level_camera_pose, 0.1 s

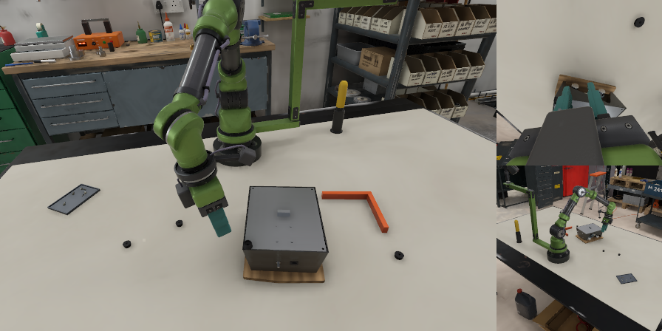R -72 389 384, 18 98 6, -37 1 93, 32. Camera 505, -2 56 83, 100 4 0
R482597346518598506463501593032

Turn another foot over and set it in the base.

R473600353530595511463501593032
